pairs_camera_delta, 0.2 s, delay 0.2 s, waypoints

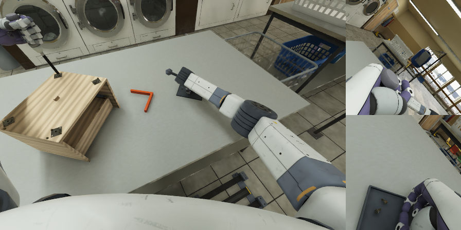R 106 -141 826, 4 53 84, 55 -71 43, 0, tips 18 40 104, 19 54 106, 7 44 64, -10 41 58, -21 41 52. L -418 -252 418, 89 37 -26, -45 76 -47, 0, tips 34 -65 102, 20 -40 66, 5 -39 66, -10 -34 62, -22 -32 59. Base. Camera 585, 0 -58 -81

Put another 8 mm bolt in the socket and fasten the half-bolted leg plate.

R: position x=+1 y=+2 z=+2 rotation rx=-0.2 ry=+0.2 rz=+0.1 thumb thumb_x=+0 thumb_y=+0 thumb_z=+0 index index_x=+0 index_y=+1 index_z=+1 middle middle_x=+0 middle_y=-1 middle_z=+1 ring ring_x=+0 ring_y=+0 ring_z=+0 little little_x=+1 little_y=-1 little_z=+1 | L: position x=+1 y=+0 z=+0 rotation rx=+0.2 ry=-0.3 rz=+0.2 thumb thumb_x=-1 thumb_y=-1 thumb_z=-1 index index_x=+1 index_y=-7 index_z=-10 middle middle_x=+0 middle_y=-7 middle_z=-8 ring ring_x=+0 ring_y=-10 ring_z=-7 little little_x=+0 little_y=-9 little_z=-11 | base forward=+0 left=+0 turn_left=+0.0
